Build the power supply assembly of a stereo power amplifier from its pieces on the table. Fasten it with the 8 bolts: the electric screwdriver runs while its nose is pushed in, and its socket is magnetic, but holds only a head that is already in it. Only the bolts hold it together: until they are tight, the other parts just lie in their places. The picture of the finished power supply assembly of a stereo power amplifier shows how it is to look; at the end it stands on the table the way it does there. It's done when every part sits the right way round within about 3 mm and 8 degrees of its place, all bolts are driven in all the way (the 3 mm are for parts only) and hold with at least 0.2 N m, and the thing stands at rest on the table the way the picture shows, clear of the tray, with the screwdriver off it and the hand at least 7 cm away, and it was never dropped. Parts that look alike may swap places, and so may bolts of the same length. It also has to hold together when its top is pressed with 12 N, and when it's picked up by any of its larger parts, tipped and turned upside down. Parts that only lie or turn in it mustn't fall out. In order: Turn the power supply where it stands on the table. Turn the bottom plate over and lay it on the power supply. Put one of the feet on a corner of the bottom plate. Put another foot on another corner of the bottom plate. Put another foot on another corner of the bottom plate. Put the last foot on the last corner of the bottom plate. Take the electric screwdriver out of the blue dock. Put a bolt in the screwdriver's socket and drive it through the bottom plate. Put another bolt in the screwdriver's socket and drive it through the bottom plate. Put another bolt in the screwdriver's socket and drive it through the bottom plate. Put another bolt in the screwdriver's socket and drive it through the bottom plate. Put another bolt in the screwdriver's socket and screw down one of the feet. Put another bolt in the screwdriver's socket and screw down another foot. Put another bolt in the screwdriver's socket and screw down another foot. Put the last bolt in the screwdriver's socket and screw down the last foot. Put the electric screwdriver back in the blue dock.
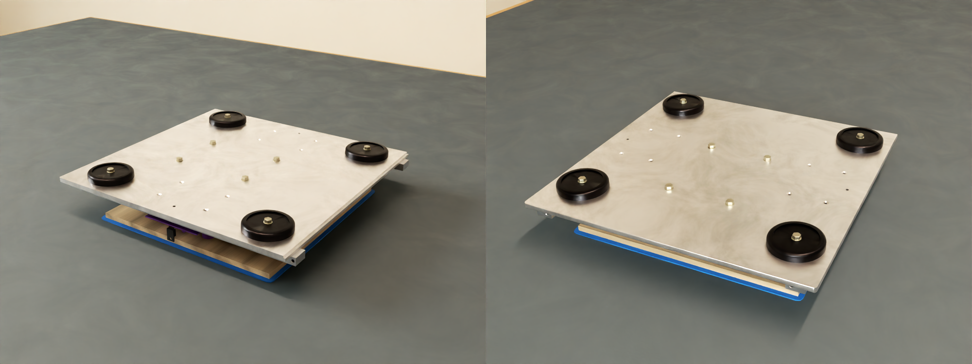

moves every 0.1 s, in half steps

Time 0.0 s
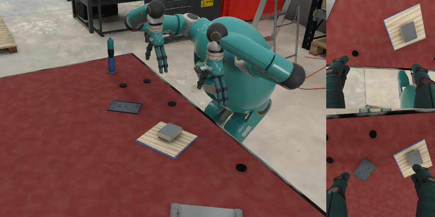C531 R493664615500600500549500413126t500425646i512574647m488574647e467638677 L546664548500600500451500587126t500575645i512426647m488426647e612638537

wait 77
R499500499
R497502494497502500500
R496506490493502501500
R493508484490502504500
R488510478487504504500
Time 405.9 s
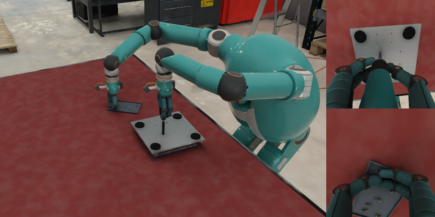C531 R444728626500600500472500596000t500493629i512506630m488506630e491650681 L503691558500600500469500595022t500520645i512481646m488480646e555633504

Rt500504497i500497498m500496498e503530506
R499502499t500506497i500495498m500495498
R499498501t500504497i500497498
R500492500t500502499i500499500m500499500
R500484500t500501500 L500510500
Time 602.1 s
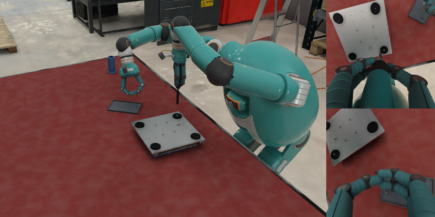C531 R471703614523583449404528501000t500495629i512503630m488502630e503659702 L517670588501600500485500599022t500519645i512482646m488479646e548629523

R559460437459520465500 L494442476500522500500e523452495
R562466434457518463500 L494446473500524500500
R566472433459516462500 L493450469500528500500e516474493
R569476433459514459500 L493452469497532500500e520466492
R569482433460512458500 L493462466499532501500
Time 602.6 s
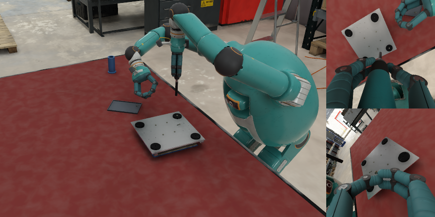C531 R489694595536546419420560499000t500495629i512503630m488503630e507661706 L515655580500600499512501599022t500519645i512482646m488479646e554619521

R567488432460510458500 L487474466500534500500e512490486
R566494433460508458500 L483490473500526500500
R562494437462506459500 L478498488500514500500
R550496451471504466500 L476506498500506500500
R534500469481502477500 L476510503
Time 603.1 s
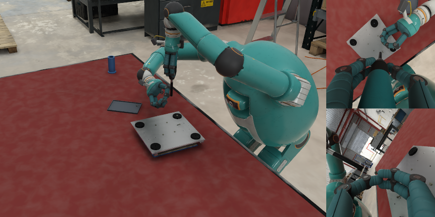C531 R505691579540504409446582480000t500495629i512503630m488503630e508686703 L510655576500600500528500596022t500519645i512482646m488479646e554619520

R518502484489500488500 L480508505
R507500493496500496500 L486506505
R501500499 L493504504
hold
hold
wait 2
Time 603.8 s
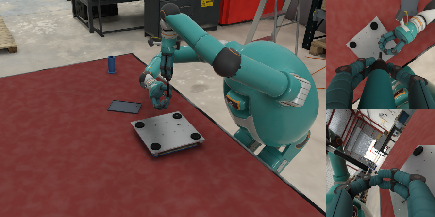C531 R507691577540500408449583477000t500495629i512503630m488503630e509691701 L507656577500600500528500596022t500519645i512482646m488479646e553620522

hold
hold
Lm500528487
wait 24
L496504501
L490512504
L491516505
L496512504
R500498500 L499506501
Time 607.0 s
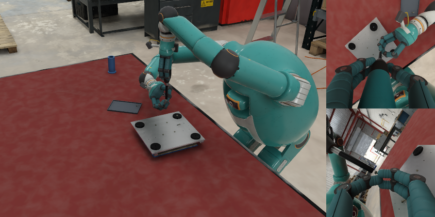C531 R507691577540500408449583477000t500495629i512503630m488503630e509691701 L505659578500600500528500596022t500519645i512482646m488479646e552622523

L500502500
L500500500500480500500
L500500500500452500500
L497498500499422499500
L499498499499402499500
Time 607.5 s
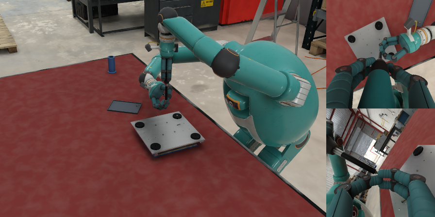C531 R507691577540500408449583477000t500496629i512503630m488503630e509691701 L505660577501600499493501600022t500519645i512482646m488479646e552621524

L500498500500394500500
L500498497500390500500e511480498
L500500494501390499500
L499500496501390499500t500468483
Rt500504498 L500500497500390500500e515478502
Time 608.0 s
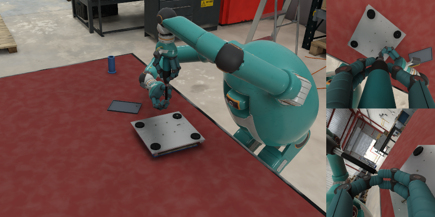C531 R507691577540500408449583477000t500496629i512503630m488503630e509691701 L505660577502600501411501545022t500519645i512482646m488479646e554616523

L503498497500390500500
Ri500497498m500497499 L504498499500390500500
Rt500503498m500498499 L503498497501390499500
L501500499500394497500
L501500501499400499500
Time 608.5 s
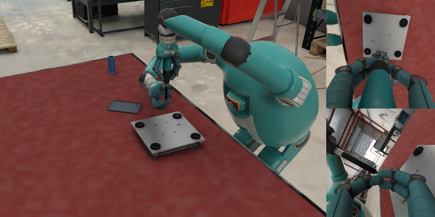C531 R507691577540500408449583477000t500496629i512503630m488503630e509691701 L505660576501600502416502446022t500519645i512482646m488479646e559610524

L503500503500416500500
L504500502500436500500e504496496
L501500499501462499500
L499498499501486499500
hold
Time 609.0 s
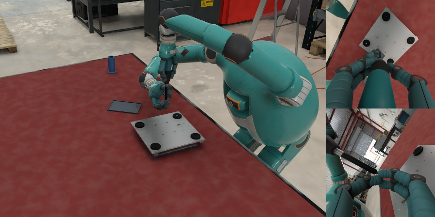C531 R507691577540500409449583477000t500496629i512503630m488503630e509691701 L506660576500600503452502412022t500519645i512482646m488479646e560609524

L500494500500500500500
hold
hold
hold
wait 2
L500498500500504500500
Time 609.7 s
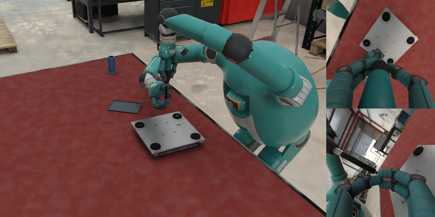C531 R507691577540500408449583477000t500496629i512503630m488503630e509691701 L505660576500600503452502412022t500519645i512482646m488479646e560609524

L500500500500526500500
L500500500501554501500
L499498499501582501500
L499498501499600501500
L498500504499608501500
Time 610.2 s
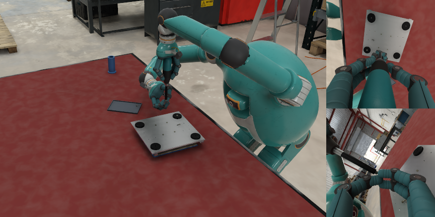C531 R507691577540500408449583477000t500496629i512503630m488503630e509691701 L505660576501600502412502453022t500519645i512482646m488479646e557613523

L499500501501610501500
L499498501501610501500
L498500504500608500500e490516504
L500500506499608501500
L501498504500610503500
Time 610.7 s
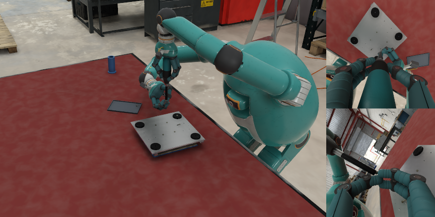C531 R507691577540500409449583477000t500496629i512503630m488503630e509691701 L505660577502600501415501553022t500519645i512482646m488479646e553618523

L500500500501610501500
L499500501500610500500
L500500503500606500500
L501500504500600500500e501496501
L503502500501582501500
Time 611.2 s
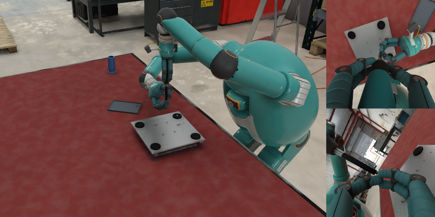C531 R507691577540500408449583477000t500496629i512503630m488503630e509691701 L505660578502600500491500600022t500519645i512482646m488479646e551622523

L503502500501560501500
L500502500500532500500
Rm500497498 L500498500
L501494501
L501492501500500500500
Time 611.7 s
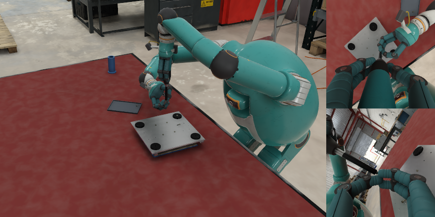C531 R507691577540500408449583477000t500496629i512503630m488503630e509691701 L505660578501600500528500596022t500519645i512482646m488479646e551623523

hold
hold
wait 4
L501496499
L504492499
L506486497
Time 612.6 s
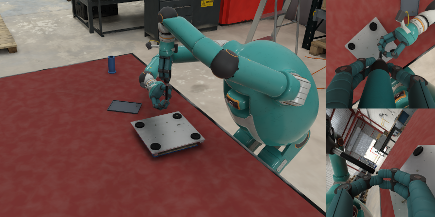C531 R507691577540500408449583477000t500496629i512503630m488503630e509691701 L505659578501600500528500596022t500519645i512482646m488479646e551622523

L509482497499500501500e510484502
L509482497
R500500500 L509484497
hold
L501496499
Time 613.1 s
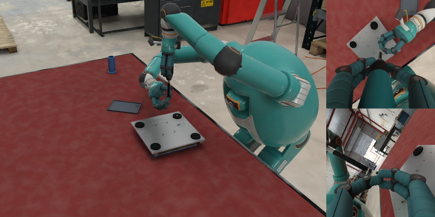C531 R507691577540500408449583477000t500496629i512503630m488503630e509691701 L507656577500600499528501596022t500519645i512482646m488479646e553619523

hold
hold
hold
hold
hold
Lm500529486
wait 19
L494506503
L488516505
L487520504
L491516503
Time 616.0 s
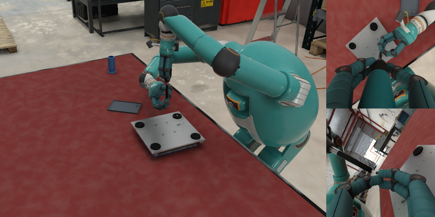C531 R507691577540500408449583477000t500496629i512503630m488503630e509691701 L505659578500600499528501596022t500519645i512482646m488479646e552621524

L496510501
L500506500
L500502500500480500500
L500498500500452500500
L500498500500426500500
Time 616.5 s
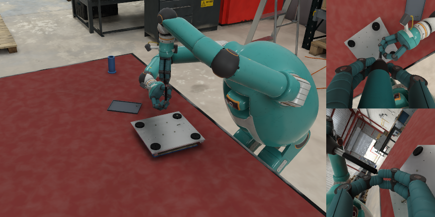C531 R507691577540500408449583477000t500496629i512504630m488503630e509691701 L505661578501600499517501599022t500519645i512482646m488479646e552621524

L499498499500404500500
Rt500503498 L497498497499394499500
L499498499499390499500e511478503
L500500497500390500500
L503500497500390500500
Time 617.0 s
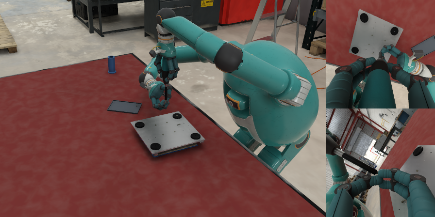C531 R507691577540500408449583477000t500496628i512503630m488503630e509691701 L504661577502600500423501564022t500519645i512482646m488479646e554617524

L503500497500392500500
R500498500 L501500499500390500500e517476501
L502500496501390499500
L503500497501390499500
L504500499500394500500
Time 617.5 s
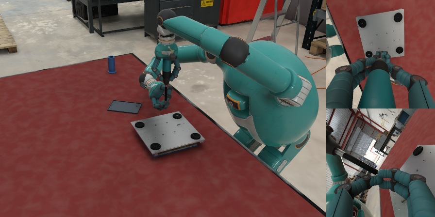C531 R507691577540500408449583477000t500496628i512504630m488503630e509691701 L505661576501600502406502466022t500519645i512482646m488480646e558611524

Rt500506496i500493497m500494497 L503500503499398499500
Ri500493496 L503502500501412499500e504496499
L503502500500432500500
Rm500494497 L501500499500460500500
Rt500506496 L500498503500486500500
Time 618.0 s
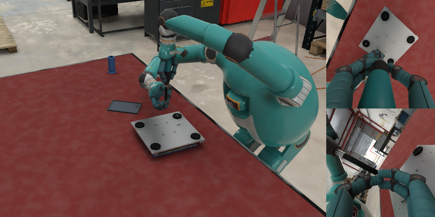C531 R507691577540500408449583477000t500496628i512504631m488502630e509691701 L505661576500600502451502413022t500519645i512482646m488479646e560608524

L499498501
L500496500
hold
L501496501
hold
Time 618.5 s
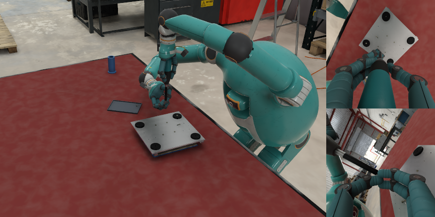C531 R507691577540500408449583477000t500496628i512503630m488502630e509691701 L505661576500600502452502412022t500519645i512482646m488480646e560608525

hold
hold
hold
L500498497503520500500
L499500499501548499500
L497500500500576500500
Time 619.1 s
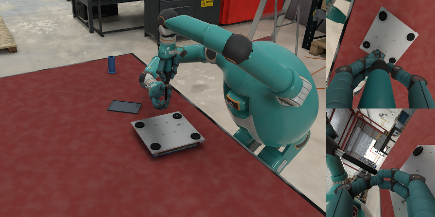C531 R507691577540500408449583477000t500496628i512503630m488502630e509691701 L505661576501600503438503422022t500519645i512482646m488480646e559610524

L496500501500598500500
L499500501501608501500
L500500500501608501500
L499500501500610500500
L498500504500610500500e487516504
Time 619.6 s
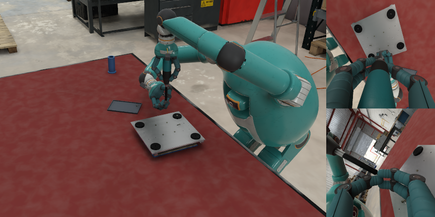C531 R507691577540500408449583477000t500496628i512503630m488502630e509691701 L505661576502600501401502510022t500519645i512482646m488480646e555616523

L498500504500610500500
L498500504500610500500
L500502503500608500500
L500500503500608500500
L500500503500608500500
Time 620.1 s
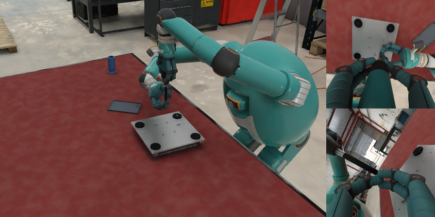C531 R507691577540500408449583477000t500496628i512503630m488502630e509691701 L504661577502600499459501591022t500519645i512482646m488479646e551621524

L501500501500602500500e496510498
L501500501500586500500e503496497
L503500500500564500500e507490499
Rt500501500i500499499m500501500 L503500500500538500500
L501498501
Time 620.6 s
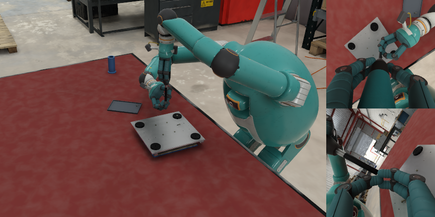C531 R507691577540500408449583477000t500496628i512503630m488502630e509692701 L505661578500600499525501597022t500519645i512482646m488480646e552622524

L500494500
Rt500502499m500498499 L500496500
L500496500
hold
hold
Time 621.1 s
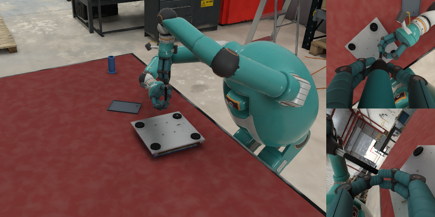C531 R507691577540500408449583477000t500496629i512504631m488504631e509691701 L505661578501600499528501596022t500519645i512482646m488479646e552621524

hold
hold
L501496499
L501494499
L503490500
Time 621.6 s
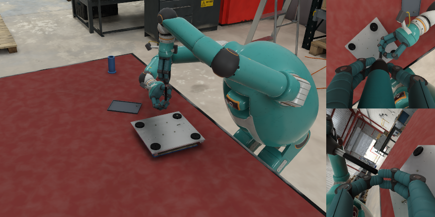C531 R507691577540500408449583477000t500496629i512504631m488504631e509691701 L505661578500600499528501596022t500519645i512482646m488480646e552621524

L506482497
L510476496
Ri500498498 L510476496
Rt500501499 L510480499497502500500
L506488500
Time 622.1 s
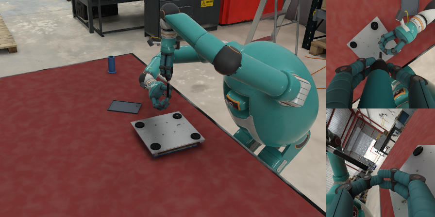C531 R507691577540500408449583477000t500497629i512503630m488504631e509691701 L507656577500600498528501596022t500519645i512482646m488479646e553619524

L503496500500500500500
Rt500502498i500499499m500497498
Ri500498499
hold
Rt500503498m500497498
hold
Rt500503499
Rt500502499
Rm500497499
Rm500498499
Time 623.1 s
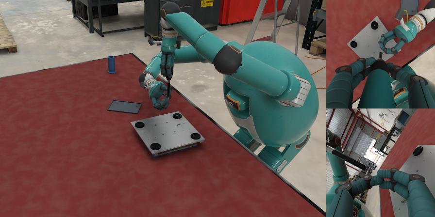C531 R507691577540500408449583477000t500497628i512502629m488503630e509691701 L507655577500600498528502596022t500519645i512482646m488479646e553619524

hold
Rt500501499
hold
Rt500502499
Rm500497499
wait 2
Rt500501499i500499500m500498499
Ri500500501
Ri500501500
Ri500500499
Ri500500499
Rt500502498i500499499
Rm500497498
Ri500498499
